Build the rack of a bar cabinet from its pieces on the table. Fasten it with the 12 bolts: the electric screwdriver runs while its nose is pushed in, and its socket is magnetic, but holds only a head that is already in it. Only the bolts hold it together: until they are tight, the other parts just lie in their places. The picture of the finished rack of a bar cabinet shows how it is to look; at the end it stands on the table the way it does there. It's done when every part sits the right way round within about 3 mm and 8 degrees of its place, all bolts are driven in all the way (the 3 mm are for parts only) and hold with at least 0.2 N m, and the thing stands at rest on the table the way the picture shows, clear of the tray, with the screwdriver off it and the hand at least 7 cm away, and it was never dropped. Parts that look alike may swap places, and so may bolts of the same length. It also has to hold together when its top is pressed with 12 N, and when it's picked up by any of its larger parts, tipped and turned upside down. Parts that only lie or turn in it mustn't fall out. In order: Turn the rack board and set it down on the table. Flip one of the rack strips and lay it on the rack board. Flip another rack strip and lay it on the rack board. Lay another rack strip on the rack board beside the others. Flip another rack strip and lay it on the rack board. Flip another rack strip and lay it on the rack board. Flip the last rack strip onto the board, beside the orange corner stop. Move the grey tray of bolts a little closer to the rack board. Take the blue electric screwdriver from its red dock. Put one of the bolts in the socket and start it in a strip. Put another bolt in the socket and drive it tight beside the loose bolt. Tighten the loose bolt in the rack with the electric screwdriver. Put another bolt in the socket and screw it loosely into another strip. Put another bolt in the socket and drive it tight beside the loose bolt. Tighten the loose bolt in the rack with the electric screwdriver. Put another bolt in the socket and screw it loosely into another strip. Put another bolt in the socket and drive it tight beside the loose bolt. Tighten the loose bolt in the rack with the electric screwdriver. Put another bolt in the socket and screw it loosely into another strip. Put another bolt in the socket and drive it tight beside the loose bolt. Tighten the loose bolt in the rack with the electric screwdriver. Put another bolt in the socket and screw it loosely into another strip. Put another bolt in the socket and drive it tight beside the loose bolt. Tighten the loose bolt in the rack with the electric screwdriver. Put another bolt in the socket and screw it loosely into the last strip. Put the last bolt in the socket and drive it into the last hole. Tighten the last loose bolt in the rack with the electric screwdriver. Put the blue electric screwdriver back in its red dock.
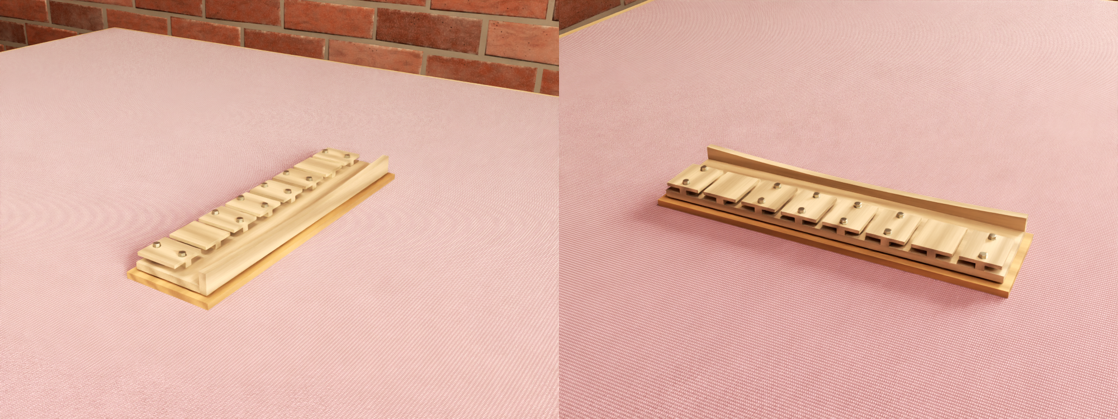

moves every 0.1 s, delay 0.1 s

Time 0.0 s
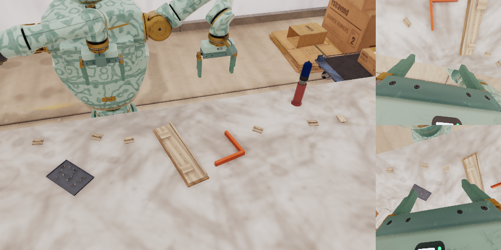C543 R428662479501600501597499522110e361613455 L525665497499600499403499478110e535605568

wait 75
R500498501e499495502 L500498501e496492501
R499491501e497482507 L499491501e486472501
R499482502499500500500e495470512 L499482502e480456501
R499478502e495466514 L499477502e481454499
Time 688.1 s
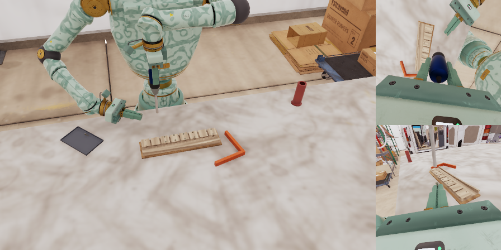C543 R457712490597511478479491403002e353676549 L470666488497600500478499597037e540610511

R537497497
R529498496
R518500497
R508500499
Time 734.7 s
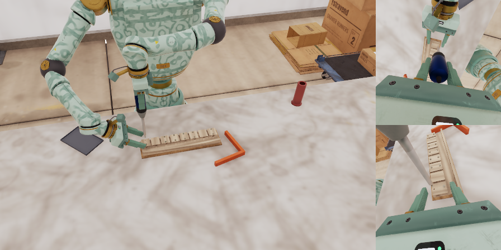C543 R457724469579558517521500402056e370670512 L458681472497600501478499597037e521628510

hold
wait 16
R500500500500500501494
R503501501 L500500501
R506504502500500500497 L500501500
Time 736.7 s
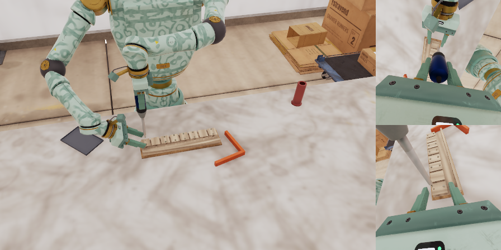C543 R457724468579559517521500402050e370670512 L458681472497600501478499597037e521628510

R506506502 L500501500
R503506501 L500500500
R501504500
hold
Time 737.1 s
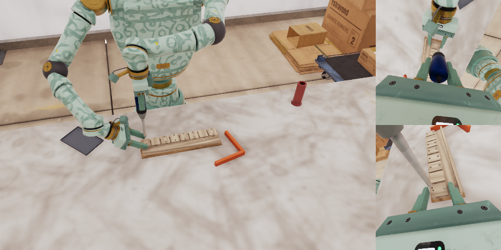C543 R459727469579559517521500402047e372671512 L458682472497600501478499597037e521628510

hold
R500499501499500500497
R500499501499500500507
hold
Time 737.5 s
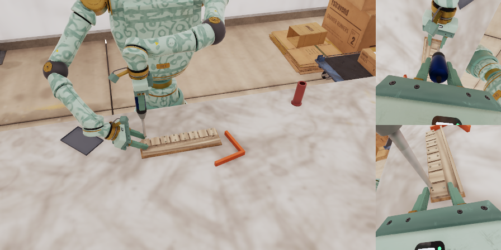C543 R459727469579559517521499402044e372671512 L458682472497600501478499597037e521628510

R500499500500500500496
hold
hold
R500500501500500500490
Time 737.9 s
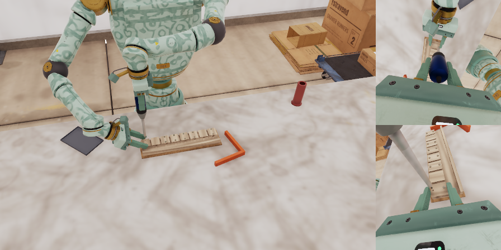C543 R459727469579559517521499402040e372671512 L458682472497600501478499597037e521628510

R500500501500500500490
R500499501500500500490
hold
hold
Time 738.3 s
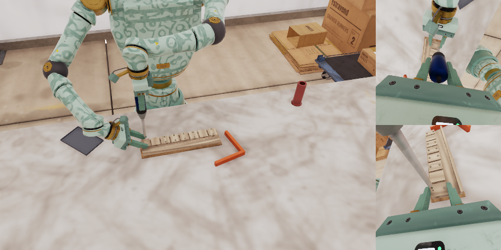C543 R459727469579559517521499402040e372671512 L458682472497600501478499597037e521628510

hold
hold
R500500500
hold
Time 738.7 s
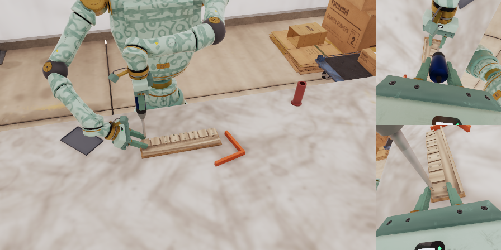C543 R459727469579559517521499402040e372671512 L458682472497600501478499597037e521628510

hold
hold
hold
hold
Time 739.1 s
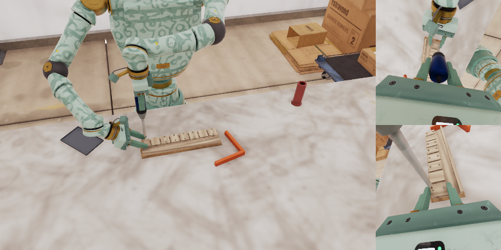C543 R459727469579559517522499402040e372671512 L458682472497600501478499597037e521628510

hold
hold
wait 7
L500499501
L499503501
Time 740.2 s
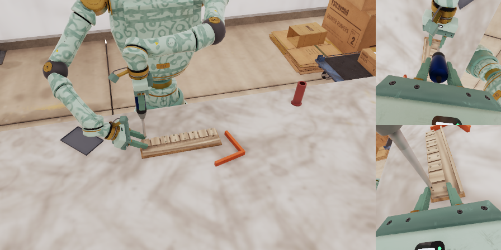C543 R459727469579559517521499402040e372671512 L458682472497600501478499597037e521628510

L498508500
L498507500
hold
hold
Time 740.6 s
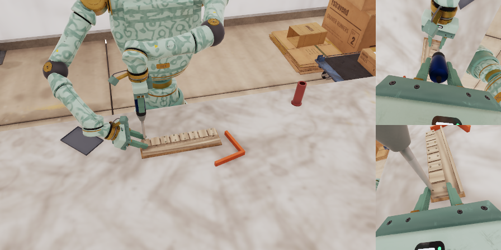C543 R459727469579559517522499402040e372671512 L458685472497600501478498597037e520630510

hold
hold
hold
hold
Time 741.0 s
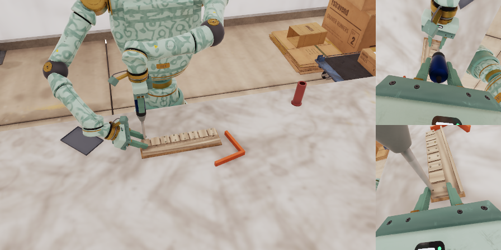C543 R459727469579559517522499402040e372671512 L458685472497600501478499597037e520630510

hold
hold
hold
hold
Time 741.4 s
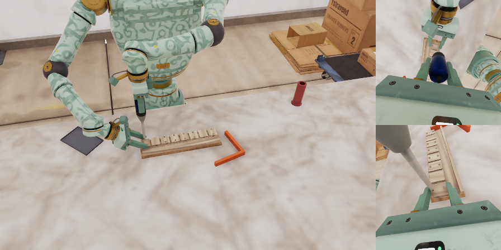C543 R459727469579559517522499402040e372671512 L458685472497600501478499597037e520630510

L500500501
L500502501
L500503500
L500502500
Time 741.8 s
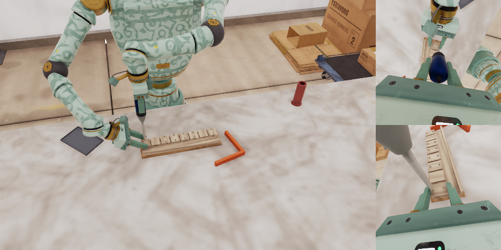C543 R459727469579559517522499402040e372671512 L458685472497600501478499597037e520631510

L500502501
L500503501
L500504501
hold
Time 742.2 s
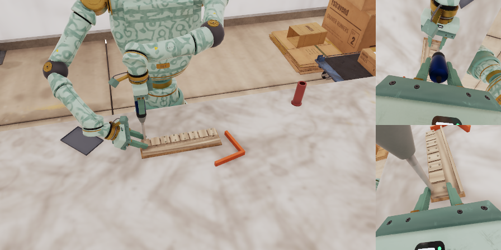C543 R459727469579559517521499402040e372671512 L458687472497600501478499597037e520631510

hold
hold
hold
hold
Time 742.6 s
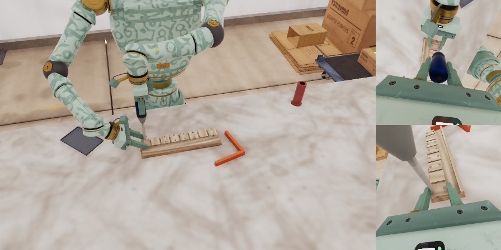C543 R459727469579559517522499402040e372671512 L458687472497600501478499597037e520632510

L500503500
hold
hold
hold
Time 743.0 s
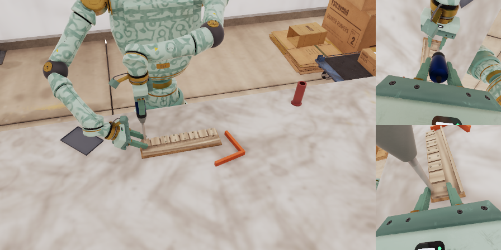C543 R459727469579559517521499402040e372671512 L458687472497600501478498597037e520632510

hold
hold
hold
hold
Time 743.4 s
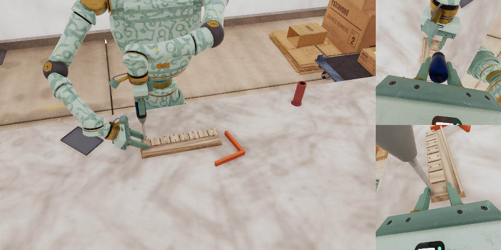C543 R459727469579559517521499402040e372671512 L458687472497600501478498597037e520632510

hold
hold
hold
hold
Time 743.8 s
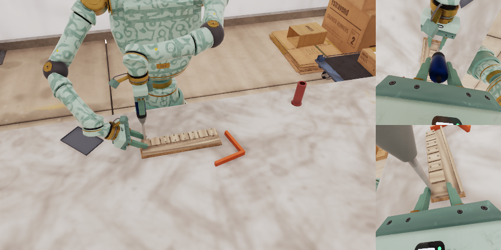C543 R459727469579559517521499402040e372671512 L458687472497600501478498597037e520632510

L500503500
hold
hold
L499503500
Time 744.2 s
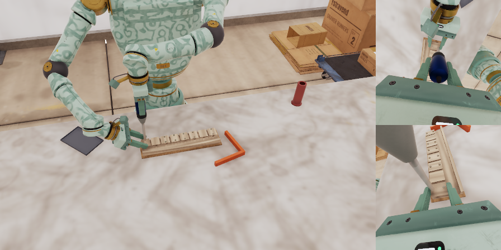C543 R459727469579559517521499402040e372671512 L458688472497600501478498597037e520632510

hold
hold
L500503500
hold
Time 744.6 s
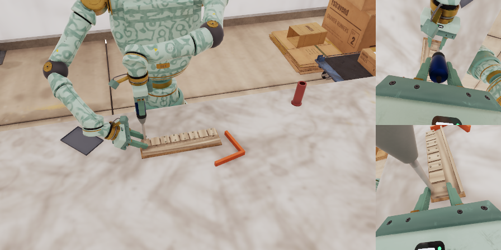C543 R459727469579559517521499402040e372671512 L458688472497600501478498597037e520632510

hold
L500503500
hold
hold
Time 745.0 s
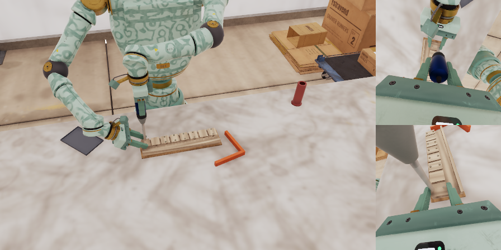C543 R459727469579559517521499402040e372671512 L458688472497600501478498597037e520632510

L500503500
hold
hold
L500503500
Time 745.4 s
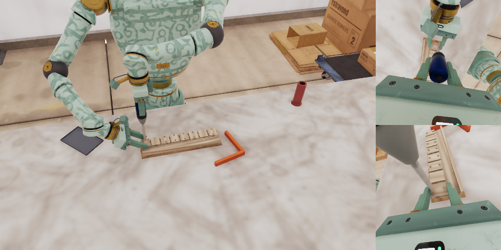C543 R459727469579559517521499402040e372671512 L458688472497600501478498597037e520632510

hold
hold
L500503500
hold
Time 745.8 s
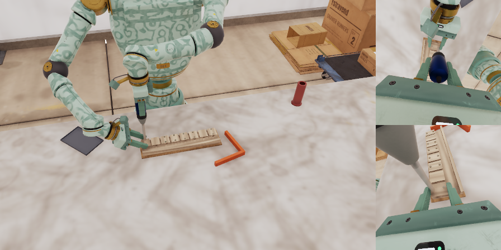C543 R459727469579559517521499402040e372671512 L458688472497600501478498597037e520632510

hold
L500503500
hold
hold
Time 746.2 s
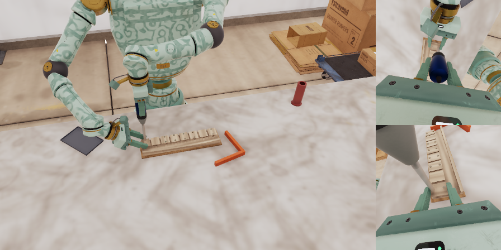C543 R459727469579559517521499402040e372671512 L458688472497600501478498597037e520633510

L499503500
hold
L500503500
L500503500
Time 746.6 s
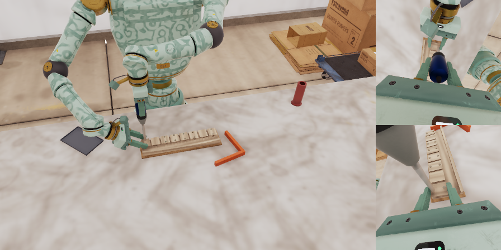C543 R459727469579559517521499402040e372671512 L458689472497600501478498597037e519633510

hold
hold
hold
hold
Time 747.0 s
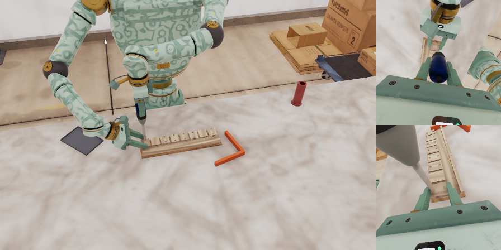C543 R459727469579559517522499402040e372671512 L458689472497600501477498597037e520633510

Le501508501
hold
hold
hold
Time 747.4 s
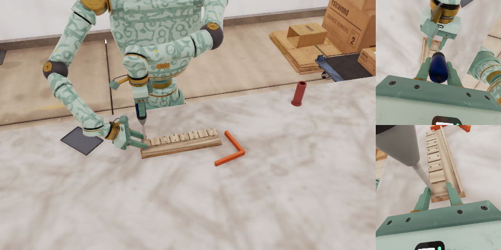C543 R459727469579559517522499402040e372672512 L458689472497600501478498597037e520634510

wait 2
L500502500
L500497500
L500493500
L500492499
L500489497
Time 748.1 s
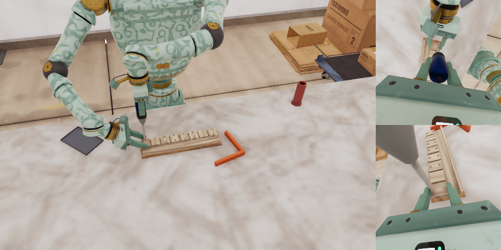C543 R459727469579559517522499402040e372671512 L458688472497600501478498597037e520634510

L502493491
L503497486
L503499486
L503499489
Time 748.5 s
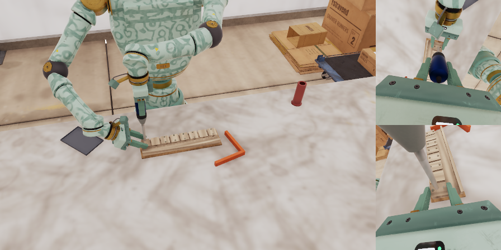C543 R459727469579559517522499402040e372671512 L458685468497600501478498597037e518632510

L502499495
hold
hold
hold
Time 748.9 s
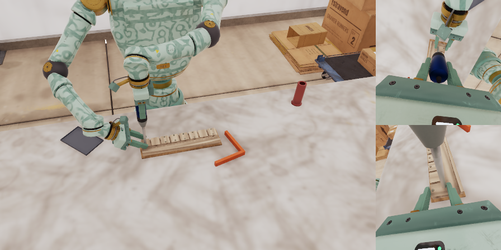C543 R459727469579559517522499402040e372671512 L459686465497600501478499597037e516632510

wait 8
L500499500
L500501500
L501502501
L501503501
L501503501
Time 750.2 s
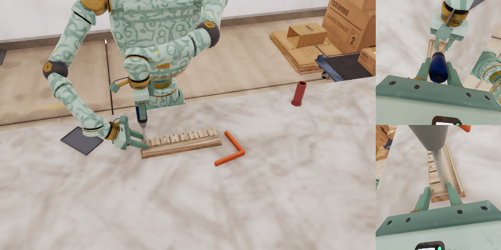C543 R459727469579559517522499402040e372671512 L459686465497600501478499597037e517632511

hold
L500503500
hold
hold
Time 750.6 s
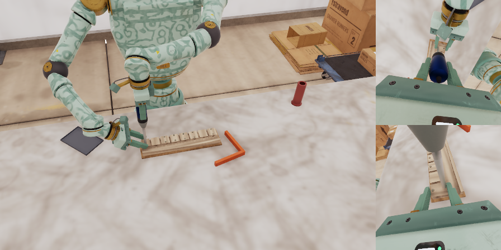C543 R459727469579559517522499402040e372671512 L460687465497600501478499597037e517633511

hold
L501503500
hold
hold
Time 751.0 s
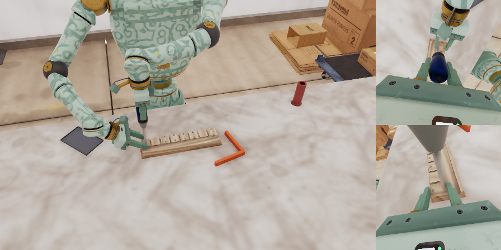C543 R459727469579559517522499402040e372672512 L460687465497600501478498597037e516633511

hold
L500502501
hold
hold
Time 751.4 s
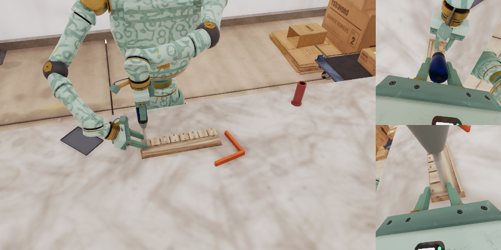C543 R459727469579559517522499402040e372672512 L460687465497600501478498597037e516633511

hold
hold
hold
L500502500
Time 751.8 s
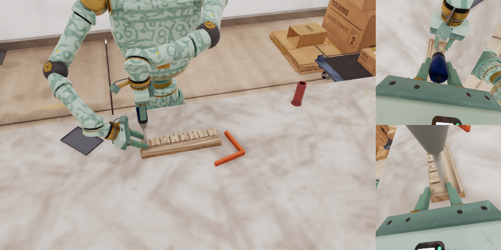C543 R459727469579559517522499402040e372672512 L460687465497600501478499597037e517633511

L500503500
hold
hold
L500503500
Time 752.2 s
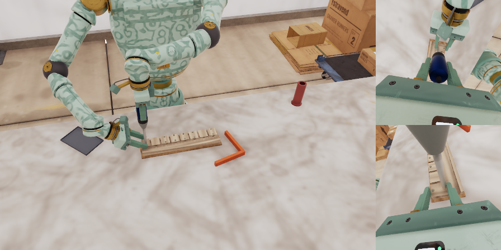C543 R459727469579559517522499402040e372672512 L460688465497600501478498597037e516633511

hold
L500503501
hold
L500503500
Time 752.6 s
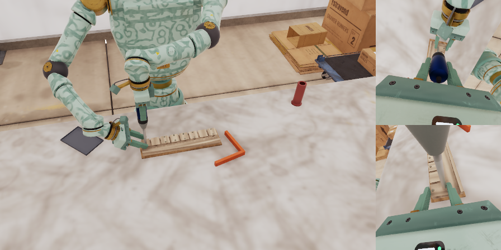C543 R459727469579559517522499402040e372672512 L460688465497600501478498597037e516633511

hold
L500503500
hold
L500503501
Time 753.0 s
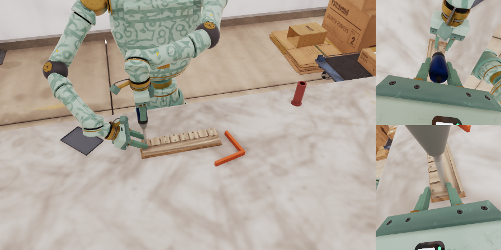C543 R459727469579559517522499402040e372672512 L460688465497600501478498597037e516633511

hold
L500504500
hold
hold
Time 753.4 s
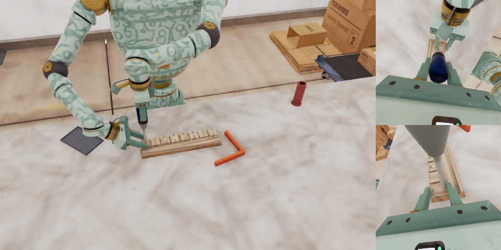C543 R459727469579559517522499402040e372672512 L460688465497600501478498597037e516634511

hold
hold
hold
hold
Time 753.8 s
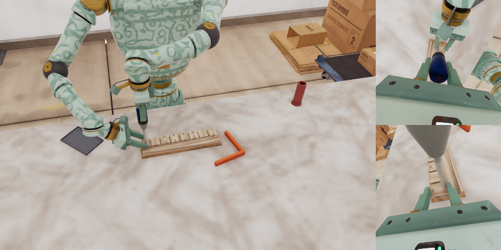C543 R459727469579559517522499402040e372672512 L460688465497600501478498597037e516634511

L500503501
hold
L500503500
L500503500
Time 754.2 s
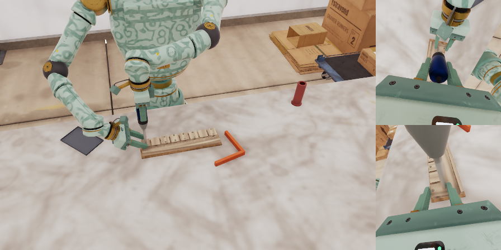C543 R459727469579559517522499402040e372672512 L460689465497600501478499597037e516634511

hold
hold
L500504500
hold
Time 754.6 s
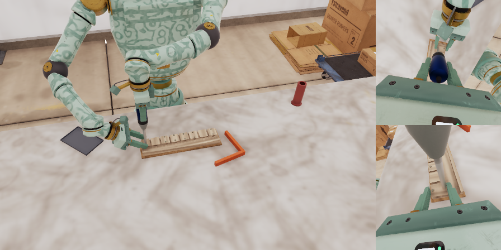C543 R459727469579559517522499402040e372672512 L460689465497600501478498597037e516634511

hold
hold
hold
hold
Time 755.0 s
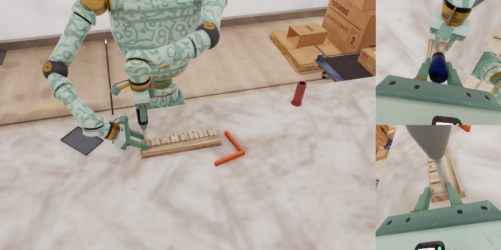C543 R459727469579559517522499402040e372671512 L460689465497600501477498597037e516634511

Le497521504
L500500501
L500497501
L500493501
